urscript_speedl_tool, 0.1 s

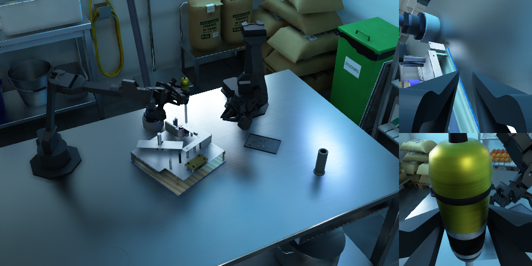R -68 1012 1534, 68 34 65, 69 0 -72, 34. L 89 1203 1602, -76 61 22, 64 76 10, 13. Camera 1308, -1 63 78, 100 1 0

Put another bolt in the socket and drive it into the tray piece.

speedl(in_tool([0.000, 0.000, 0.000, 0.00, 0.00, 0.00]), a=5) # right
rq_move(142) # right
speedl(in_tool([-0.001, 0.073, -0.024, -0.52, 0.06, 1.21]), a=5) # left
rq_move(205) # left
